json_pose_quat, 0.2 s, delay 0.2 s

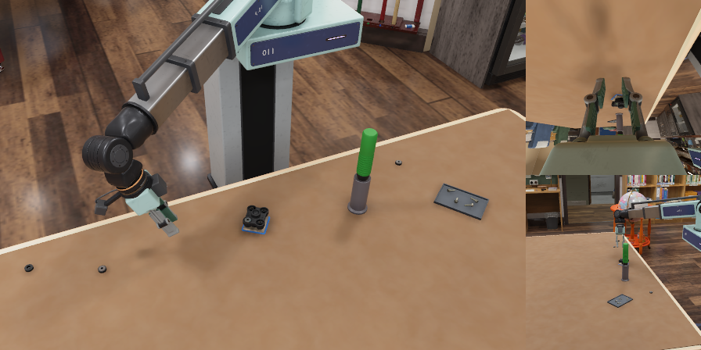R 480 -448 68, 8 40 -91, -98 20 0, 28. Base. Camera 1267 -573 879, -69 30 -66, 40 92 0
{"arm": {"position": [0.480, -0.448, 0.068], "rotation": [0.159, -0.619, 0.757, 0.133], "gripper": 0.028}, "base": [0.000, 0.000, 0.000]}

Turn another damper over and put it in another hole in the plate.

{"arm": {"position": [0.463, -0.550, 0.060], "rotation": [0.274, -0.514, 0.793, 0.179]}}
